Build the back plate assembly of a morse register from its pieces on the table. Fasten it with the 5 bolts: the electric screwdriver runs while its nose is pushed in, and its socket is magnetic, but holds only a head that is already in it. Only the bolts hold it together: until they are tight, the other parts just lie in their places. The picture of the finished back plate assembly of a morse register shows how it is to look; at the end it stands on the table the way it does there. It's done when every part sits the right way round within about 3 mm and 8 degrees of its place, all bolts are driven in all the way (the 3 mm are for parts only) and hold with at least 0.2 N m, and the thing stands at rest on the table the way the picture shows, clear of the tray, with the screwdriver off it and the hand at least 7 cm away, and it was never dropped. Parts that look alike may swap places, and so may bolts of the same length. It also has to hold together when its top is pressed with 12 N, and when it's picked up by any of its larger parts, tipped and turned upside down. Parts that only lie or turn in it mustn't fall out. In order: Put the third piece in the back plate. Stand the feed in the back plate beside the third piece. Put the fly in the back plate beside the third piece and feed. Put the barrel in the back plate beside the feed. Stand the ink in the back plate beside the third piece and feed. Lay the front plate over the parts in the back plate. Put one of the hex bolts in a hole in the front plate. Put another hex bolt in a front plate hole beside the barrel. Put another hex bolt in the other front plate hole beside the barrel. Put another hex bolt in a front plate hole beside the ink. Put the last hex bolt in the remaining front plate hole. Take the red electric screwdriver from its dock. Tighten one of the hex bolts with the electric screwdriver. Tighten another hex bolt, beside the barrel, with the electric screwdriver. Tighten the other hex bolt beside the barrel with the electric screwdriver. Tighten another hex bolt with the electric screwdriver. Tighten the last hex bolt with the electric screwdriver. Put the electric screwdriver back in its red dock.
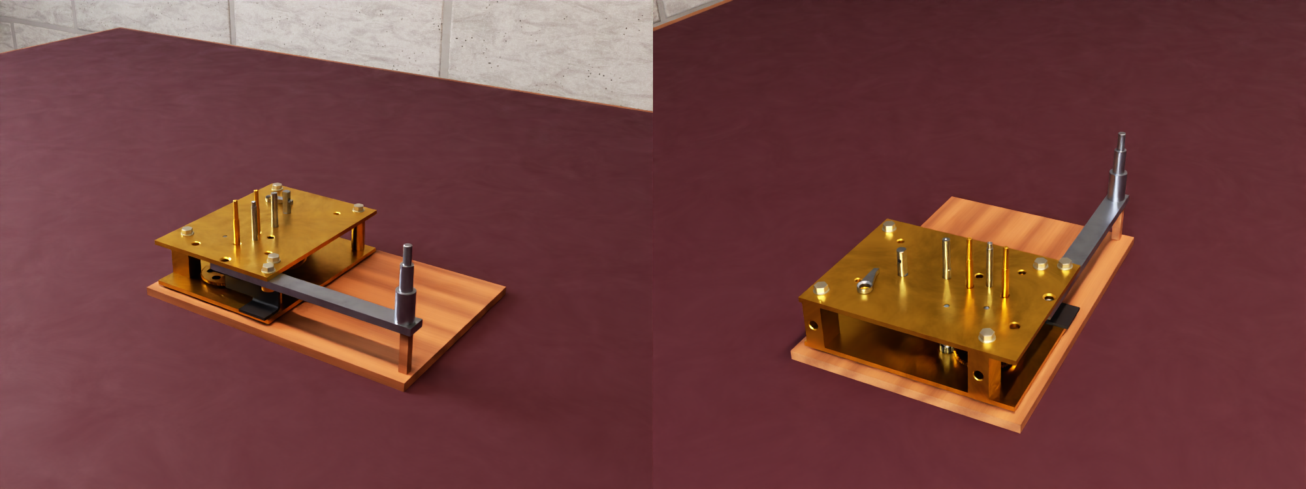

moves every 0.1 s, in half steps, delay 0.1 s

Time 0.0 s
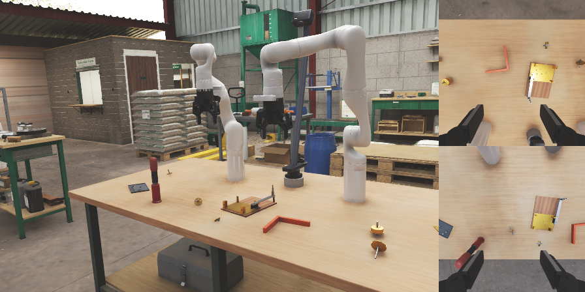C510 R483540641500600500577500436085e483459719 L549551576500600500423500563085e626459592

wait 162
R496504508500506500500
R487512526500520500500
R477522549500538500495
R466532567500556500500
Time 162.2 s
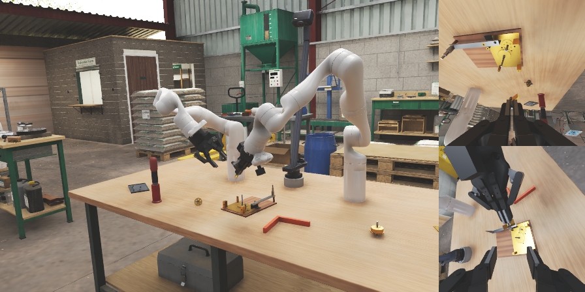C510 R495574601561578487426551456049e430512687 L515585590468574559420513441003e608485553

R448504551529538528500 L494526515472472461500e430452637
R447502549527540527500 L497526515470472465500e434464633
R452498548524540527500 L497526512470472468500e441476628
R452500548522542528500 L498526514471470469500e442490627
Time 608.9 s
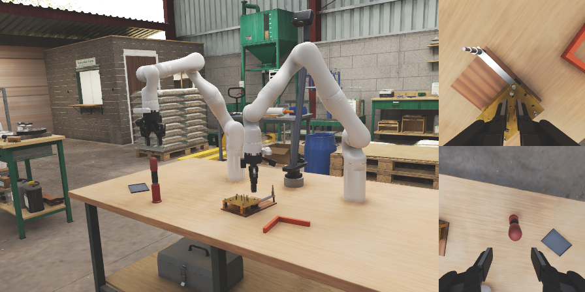C510 R421561643500600500413500549062e467468706 L531607602498600499499499400014e587471609

R488552501
R491558502
R496554501
R498548501
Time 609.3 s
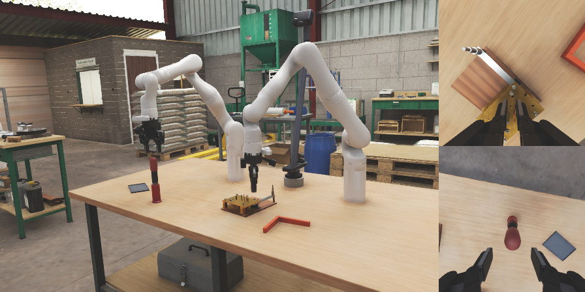C510 R419572644500600500413500549062e463471705 L531607602498600499499499400014e587471609

R500546500
R500546497
R500546497
R500542500
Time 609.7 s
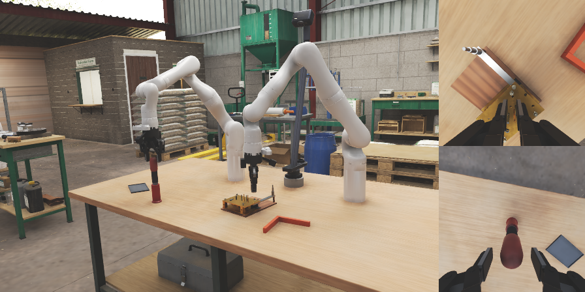C510 R419581644500600500413500549062e460472703 L531607602498600499499499400014e587471609

R501534502
R500520500
R500510500
hold
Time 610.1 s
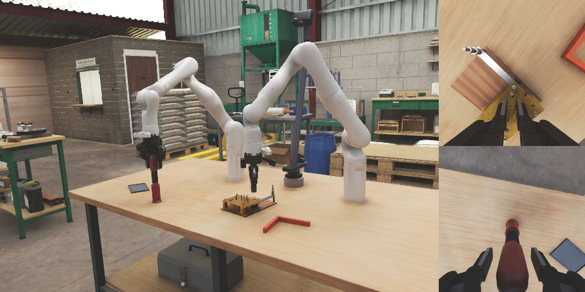C510 R419588644500600500413500549062e458474702 L531607602498600499499499400014e587471609

hold
R500500500500500500460
R500500500500500500460
R500500500500500500460
hold
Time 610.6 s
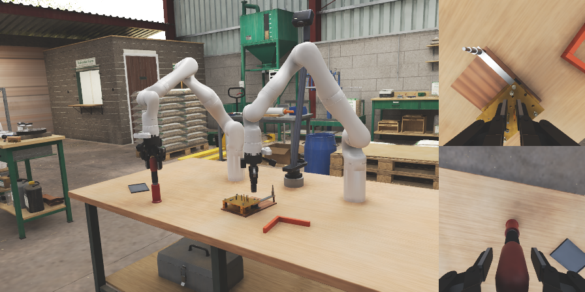C510 R419588644500600500413500549046e458474702 L531607602498600499499499400014e587471609

R500500500500500500460
R500500500500500500490
R500500500500500500490
R500500500500500500490
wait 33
R500492500 L500492500501502502500
R500476500 L500480497
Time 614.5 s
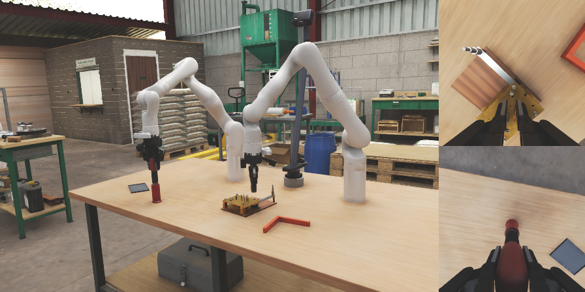C510 R419588644500600500413500549035e458474702 L531607602498600499499499400014e587471609

R498460501 L498476491508506507503
R497454500 L497488487516514513503e533490436
R497458500 L501500479519520518503e540498405
R498460497 L502504480520524520493e543504393
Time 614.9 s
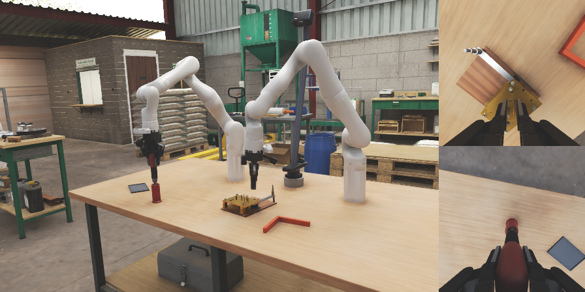C510 R418581644500600500413500549035e461472703 L531603600492599506491505401017e594469598

R500460497 L504504479522524521500e545512386
R500462497 L507508479523522520500e547524376
R502462499 L505506478523522523500e553536370
R505462496 L504506479524524524500e558550360
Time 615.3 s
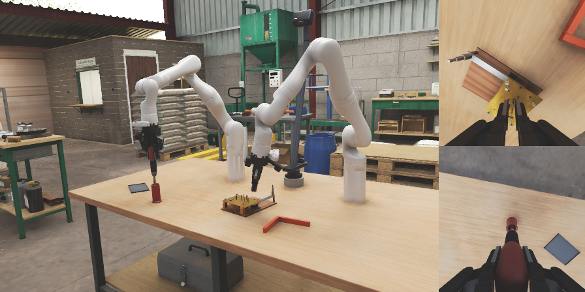C510 R418573643500600500413500549035e463470704 L531604596480595522473517405010e603473575

R514462492500502500500 L503508478525524526500e568570350
R521462488500504500500 L503510478525524529500e576594341
R530466484500504500500 L503508475525526531503e586618341
R546472474500506500500 L502506470526526533500e597644345
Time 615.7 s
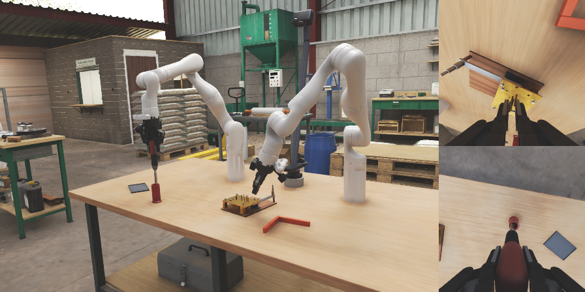C510 R421566642500600500414500550035e467468704 L532606591469586541453524415010e618490544

R559480469502508499500 L501506466527524537496e601666360
R567486465500510500500 L501508466525524541500
R567496465500510500500 L500508467525524544500
R569502461500510500500 L500508467525522544500
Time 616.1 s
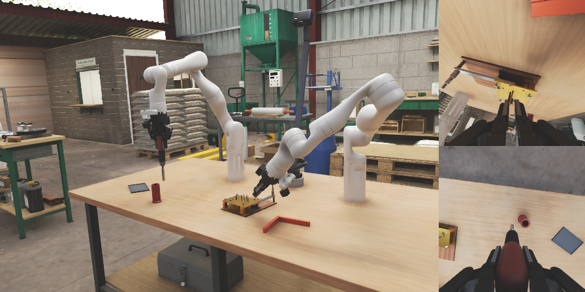C510 R432562636500600500416500555035e472466702 L532607585459570559435523428001e633514525

R572502462500510500500e520496484 L502510468525520544495
R574502462499510498500 L504512469522520544500
R579502461499512498500 L503510472521520540500
R586502458500512500500 L501508476520516535500
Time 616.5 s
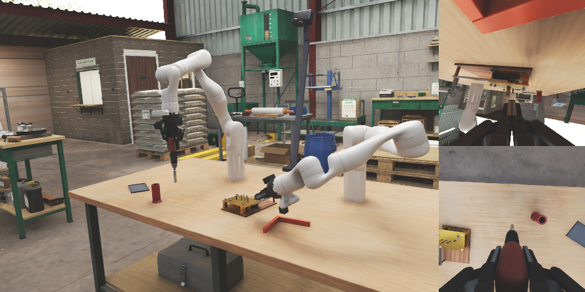C510 R449563627500600500421500562035e478465698 L533609578451541576418508443000e648558514

R589502455500512500500 L502506486513512523500
R589502455500512500500
R587502455500514500500
R590502452500514500500 L501500502500500500500
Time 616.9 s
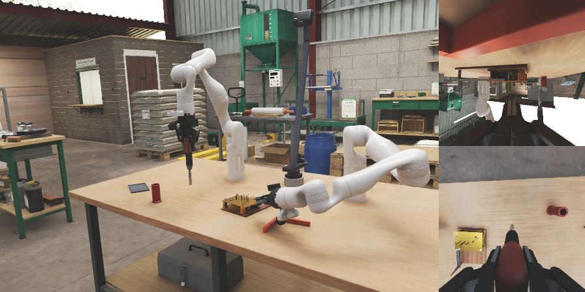C510 R467564618500600500428500569035e484464691 L533610575451529582414500449000e648569515

R590504452500514500500 L500500500
R591504454499512498500
R592504455499512498500
R589502455500514500500e522512457
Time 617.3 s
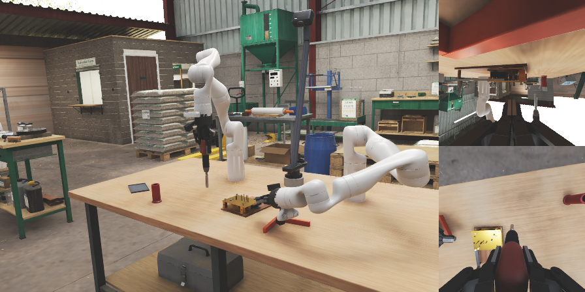C510 R486565608500600500435500576035e490466683 L533610575451529582414500449000e649569515

R591504457500514500500
R592506455500512500500
R594508451500512500500
R594506449500514500500
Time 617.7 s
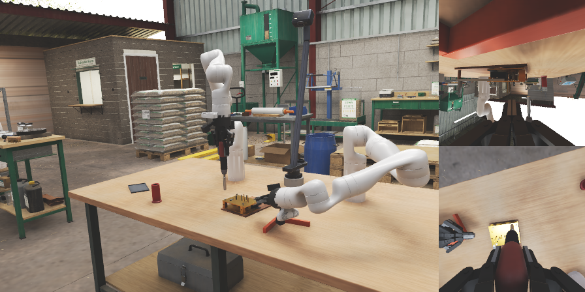C510 R506567599500600500443500582035e496469673 L533610575451529582414500449000e648569515

R578512457499512498500
R555526470499506498500
R523536484500504500500
R508534494
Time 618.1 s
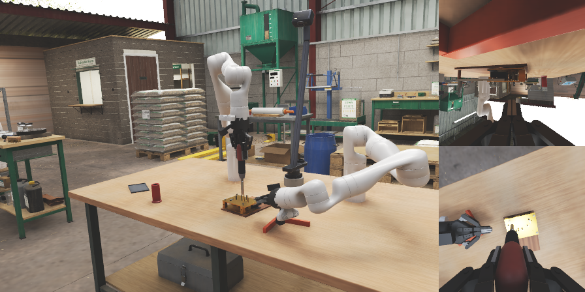C510 R520571591500600500449500586035e502474664 L533610575451529582414500449000e648569515

R502518499
hold
hold
R498498501
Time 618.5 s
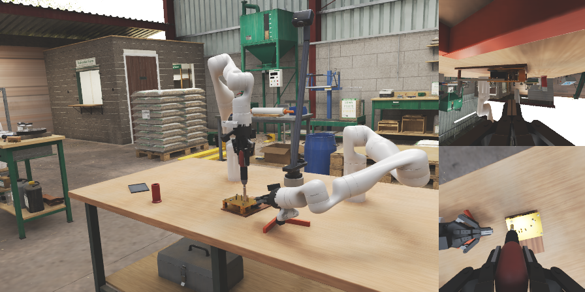C510 R521575590500600501449500586035e502474663 L533610575451529582414500449000e649569515

hold
R500498500
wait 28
R499500498
R496500498
R493502495
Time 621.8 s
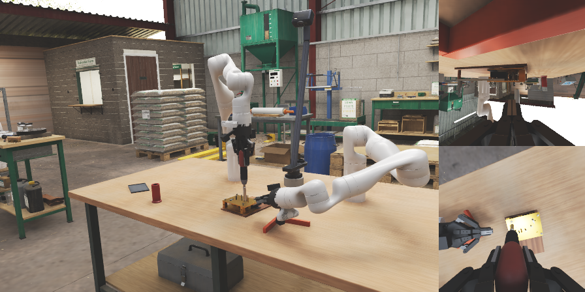C510 R520575590500600500449500586035e502474663 L533610575451529582414500449000e649569515

R492502493
R492502493497500500500
R492502493
R496502495
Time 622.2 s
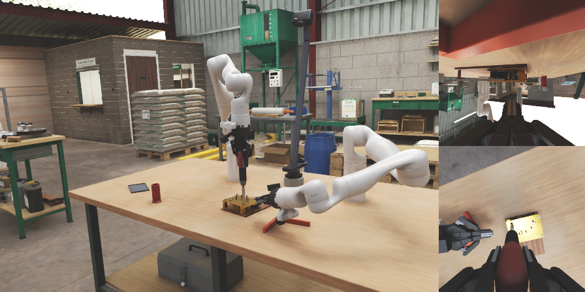C510 R519576589500600500449500586035e501475663 L533610575451529582414500449000e649569515

R500502500
R501504502
R500502500
R499502498
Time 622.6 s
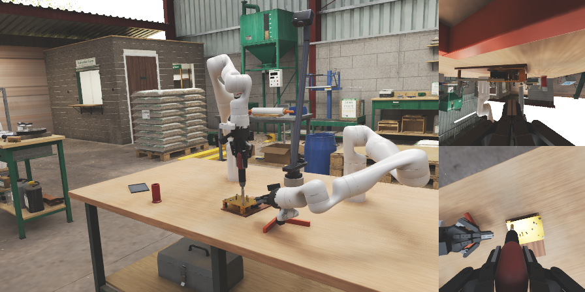C510 R519577589500600499449501586035e501475663 L533610575451529582414500449000e649569515

R500504500
R500504500
R500506500
R500508500
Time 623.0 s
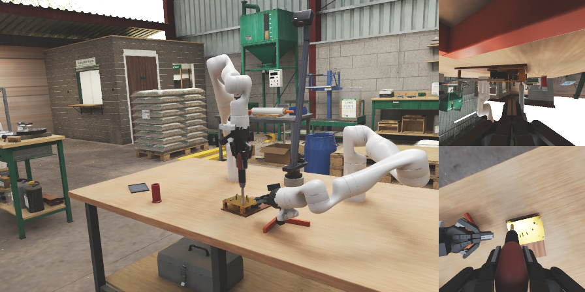C510 R518577588500600499449501586035e501475662 L533610575451529582414500449000e649569515

R500510503
R500510503
R500510503
R498512501
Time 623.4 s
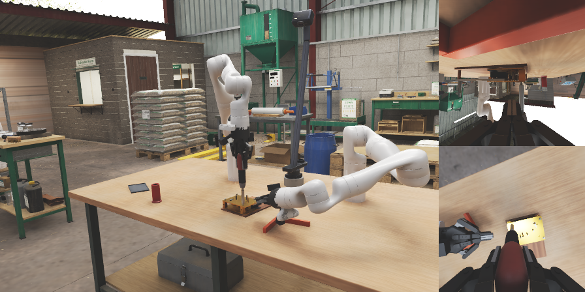C510 R518578588500600499449501586035e501475663 L533610575451529582414500449000e649569515

R501514502
R503514500502500499500
hold
R500512500
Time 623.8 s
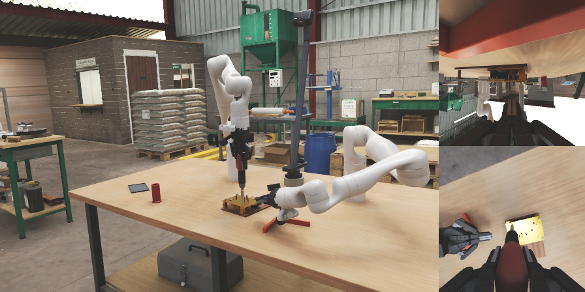C510 R518578589500600500449500586035e501475662 L533610575451529582414500449000e649569515

R500512503
hold
R498512501
hold
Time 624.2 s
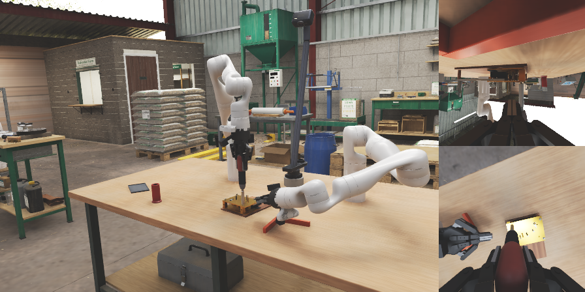C510 R519579589500600499449500586035e501475662 L533610575451529582414500449000e649569515

R500512500
R500512500
R500514500
R498516501
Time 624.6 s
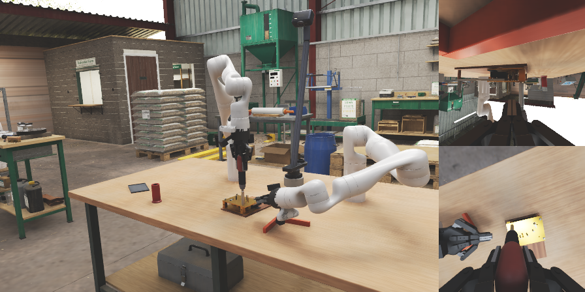C510 R518579589500600500449500586035e501476662 L533610575451529582414500449000e649569515

R498516501
R500516503
R501516502
hold
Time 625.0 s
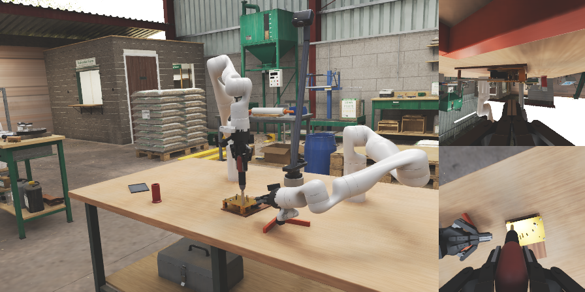C510 R518580589500600500449500586035e501476662 L533610575451529582414500449000e649569515

R500518500
R500518500
hold
R500518500
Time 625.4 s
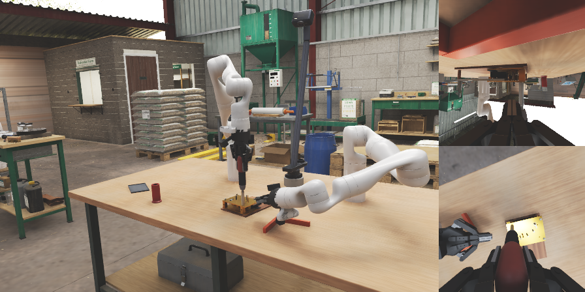C510 R519580588500600500449500586035e501476661 L533610575451529582414500449000e649569515

hold
hold
hold
hold
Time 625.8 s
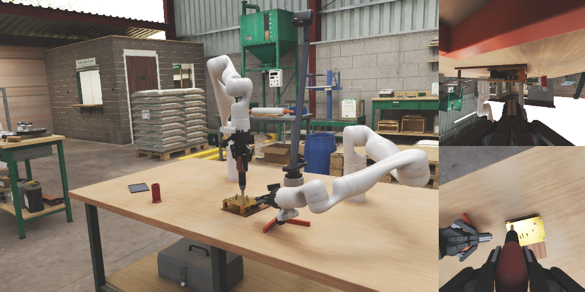C510 R519580588500600500449500586035e501476661 L533610575451529582414500449000e649569515

hold
hold
hold
hold
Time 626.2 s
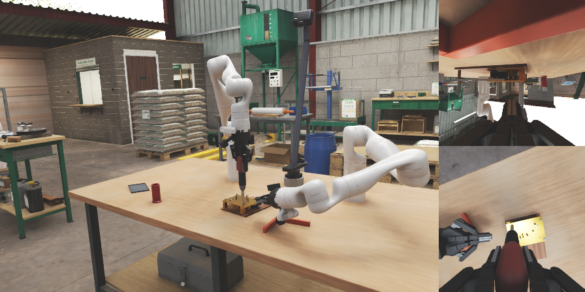C510 R519580588500600500449500586035e501476661 L533610575451529582414500449000e649569515

hold
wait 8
R501514502
R500508503
R500502503
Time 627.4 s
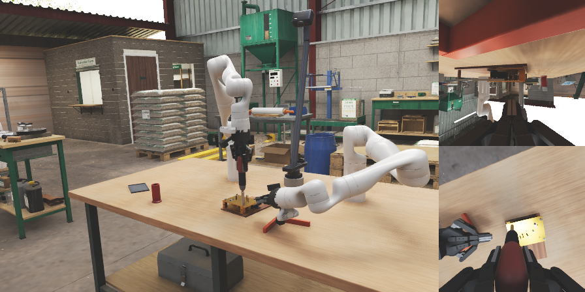C510 R519580588500600500449500586035e501476661 L533610575451529582414500449000e649569515

R500496503
R500492503
R501488502
R501466502e494498505
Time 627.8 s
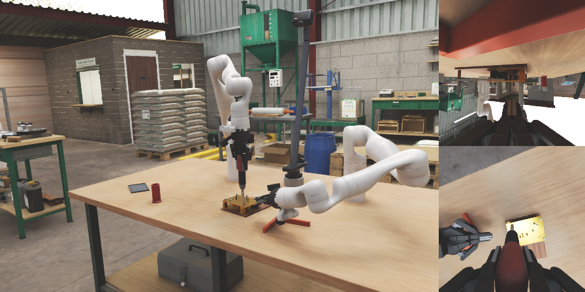C510 R519579589500600499449501586035e501475662 L533610575451529582414500449000e649569515

R503430500
R493412508
R474420528
R452446553
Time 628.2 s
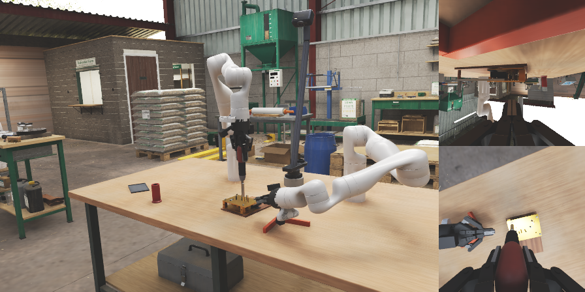C510 R518568590500600500449500586035e501473665 L533610575451529582414500449000e648569515

R439472568
R439508571
R446542560
R462560542
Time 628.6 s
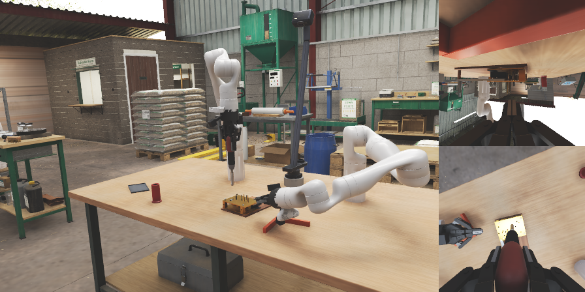C510 R506563604500600499449501586035e496465681 L533610575451529582414500449000e649569515

R479560519
R494540502
hold
hold
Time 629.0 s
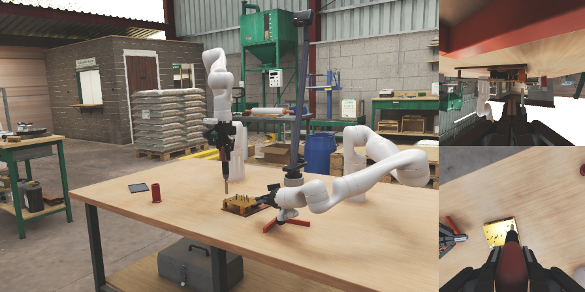C510 R502574607500600500449500586035e495465681 L533610575451529582414500449000e648569515

hold
R500498500
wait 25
R500500500
hold
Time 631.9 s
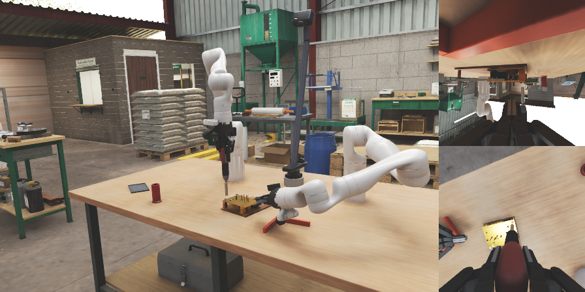C510 R502574607500600500449500586035e495465681 L533610575451529582414500449000e649569515

R497502500
R494504499
R492506499
R492504499
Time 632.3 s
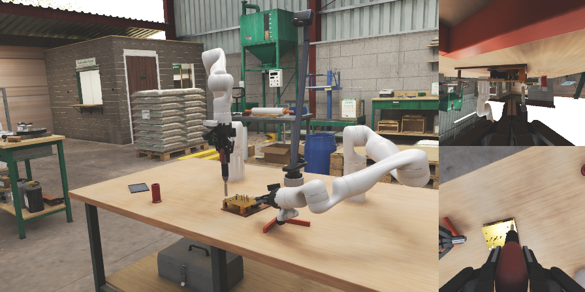C510 R501575607500600500449500586035e495466680 L533610575451529582414500449000e649569515

R493504498
R496504498
R497504500
R497502500
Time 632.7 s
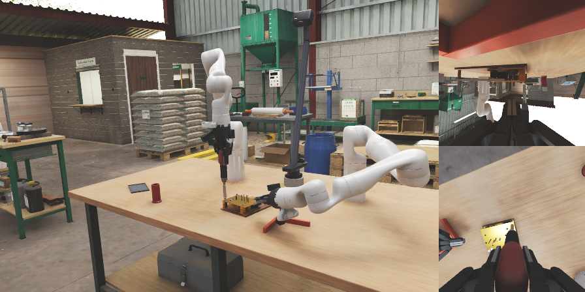C510 R500577607500600500449500586035e494466680 L533610575451529582414500449000e649569515

R499504498
R500504500
R503504500
R503506500
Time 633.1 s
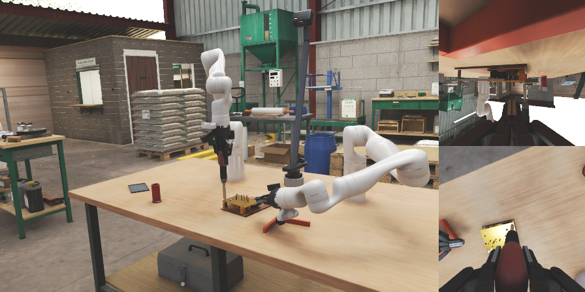C510 R500577607500600500449500586035e494466679 L533610575451529582414500449000e649569515

R502508499
R500510500
R500512500
R501512502
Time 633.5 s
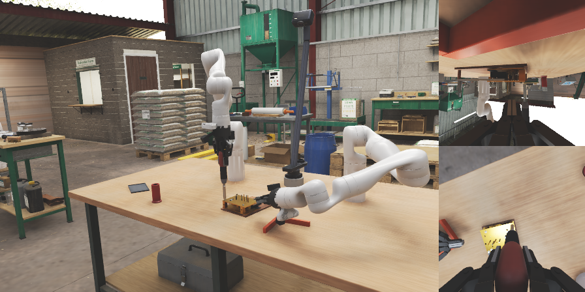C510 R500578607500600500449500586035e494467679 L533610575451529582414500449000e649569515

R501512502
R503512500
R502514499
hold
